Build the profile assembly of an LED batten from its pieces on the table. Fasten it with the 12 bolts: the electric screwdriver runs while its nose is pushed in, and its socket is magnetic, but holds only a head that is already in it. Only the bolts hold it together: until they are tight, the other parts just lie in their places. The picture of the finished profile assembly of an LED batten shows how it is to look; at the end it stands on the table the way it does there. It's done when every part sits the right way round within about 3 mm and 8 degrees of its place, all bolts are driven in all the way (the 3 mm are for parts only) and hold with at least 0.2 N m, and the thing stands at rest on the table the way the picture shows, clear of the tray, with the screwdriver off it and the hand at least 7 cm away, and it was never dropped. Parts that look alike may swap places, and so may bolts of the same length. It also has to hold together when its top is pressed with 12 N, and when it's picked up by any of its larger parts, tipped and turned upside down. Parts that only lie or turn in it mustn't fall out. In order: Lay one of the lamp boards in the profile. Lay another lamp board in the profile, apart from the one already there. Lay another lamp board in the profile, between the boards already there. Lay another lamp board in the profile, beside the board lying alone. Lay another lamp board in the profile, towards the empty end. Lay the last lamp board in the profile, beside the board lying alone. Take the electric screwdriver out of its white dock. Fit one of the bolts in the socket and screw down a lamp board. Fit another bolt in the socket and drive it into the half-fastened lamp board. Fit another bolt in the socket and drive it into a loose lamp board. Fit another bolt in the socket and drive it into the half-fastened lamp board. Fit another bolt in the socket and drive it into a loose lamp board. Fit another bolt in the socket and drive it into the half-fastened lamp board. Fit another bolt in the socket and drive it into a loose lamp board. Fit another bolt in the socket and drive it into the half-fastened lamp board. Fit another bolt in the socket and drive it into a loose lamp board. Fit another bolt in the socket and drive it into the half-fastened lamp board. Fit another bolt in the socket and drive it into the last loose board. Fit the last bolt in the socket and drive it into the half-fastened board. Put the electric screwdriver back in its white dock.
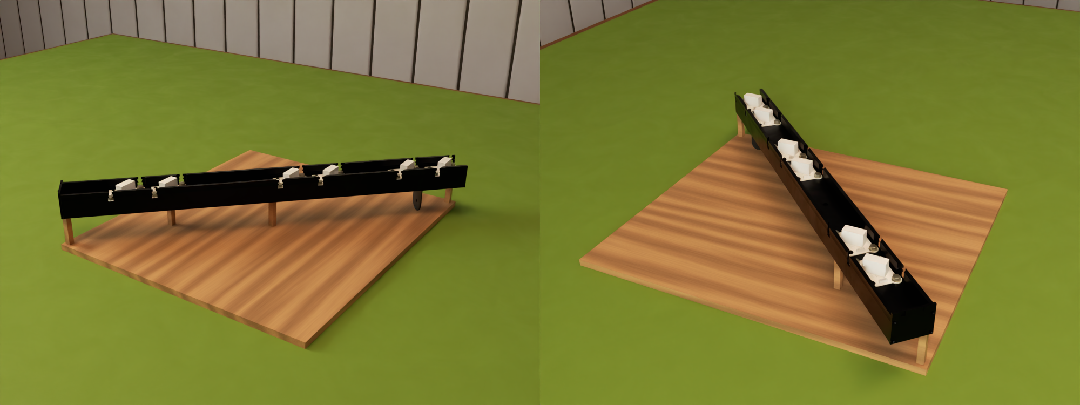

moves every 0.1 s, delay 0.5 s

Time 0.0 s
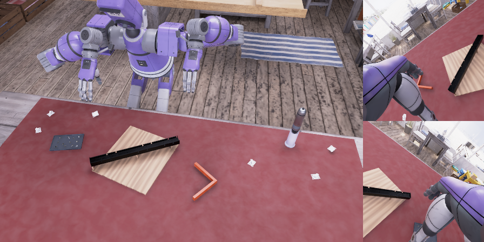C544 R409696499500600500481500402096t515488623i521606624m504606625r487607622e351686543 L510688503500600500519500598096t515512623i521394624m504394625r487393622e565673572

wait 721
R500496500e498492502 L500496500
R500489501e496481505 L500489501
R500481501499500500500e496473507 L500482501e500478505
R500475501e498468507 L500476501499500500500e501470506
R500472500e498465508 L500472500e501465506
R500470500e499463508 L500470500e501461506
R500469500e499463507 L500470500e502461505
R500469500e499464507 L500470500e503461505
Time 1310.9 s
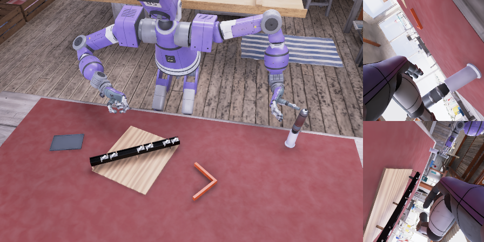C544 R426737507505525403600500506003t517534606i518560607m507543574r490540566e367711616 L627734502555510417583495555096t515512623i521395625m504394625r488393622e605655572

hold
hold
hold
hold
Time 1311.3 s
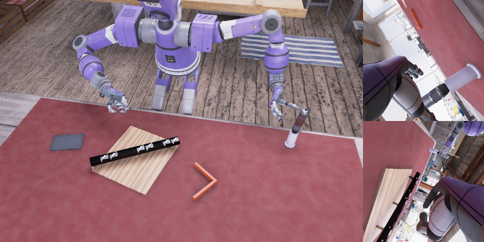C544 R426737507505525403600500506003t517534606i518560607m507543574r490540566e367711616 L627734502555510417583495555096t515512623i521395625m504394625r488393622e605655572

done
